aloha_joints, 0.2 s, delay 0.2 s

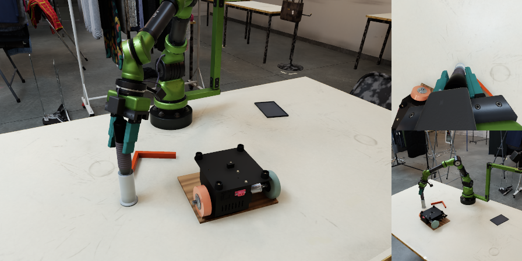R joints -5 26 -49 99 -150 -52 -151, 384 -294 177, 18 -31 -93, -89 -46 -2, 38. Camera 1000 -427 557, -77 42 -49, 47 88 2
[-0.088, 0.447, -0.860, 1.731, -2.613, -0.908, -2.644, 0.41]

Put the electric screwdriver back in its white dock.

[-0.088, 0.445, -0.859, 1.731, -2.610, -0.908, -2.645, 0.64]
